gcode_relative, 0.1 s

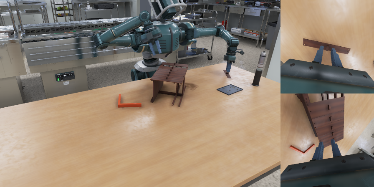R 388 -267 273, 42 14 -89, 62 67 40, 26. L 345 410 35, 0 0 -100, 81 -58 0, 26. Base. Camera 1421 -913 621, -79 41 -45, 46 89 0

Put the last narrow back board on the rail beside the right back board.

T2 G91 G1 X-0.1 Y0.0 Z-2.0
